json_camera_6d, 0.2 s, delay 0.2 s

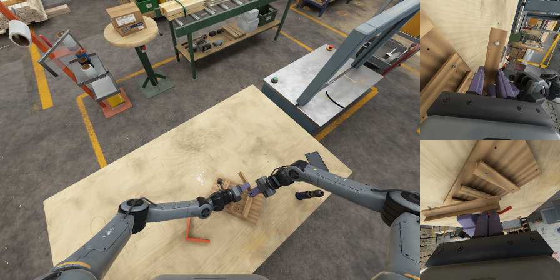R 222 294 763, -63 59 50, 43 81 -40, 6. L 204 263 795, 82 -18 54, 37 -56 -74, 28. Base. Head 0 64. Camera 928, 0 -44 -90
{"right": {"position": [0.222, 0.294, 0.763], "rotation": [0.646, 0.039, 0.763, 0.430, 0.807, -0.405], "gripper": 0.006}, "left": {"position": [0.204, 0.263, 0.795], "rotation": [-0.438, -0.811, 0.387, 0.371, -0.556, -0.744], "gripper": 0.028}, "base": [0.000, 0.000, 0.000], "head": [0.002, 1.118]}

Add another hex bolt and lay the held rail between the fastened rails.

{"right": {"position": [0.223, 0.294, 0.764], "rotation": [0.646, 0.038, 0.763, 0.430, 0.808, -0.404], "gripper": 0.021}, "left": {"position": [0.204, 0.263, 0.795], "rotation": [-0.438, -0.811, 0.387, 0.371, -0.555, -0.744], "gripper": 0.000}, "base": [0.000, 0.000, 0.000], "head": [0.004, 1.118]}
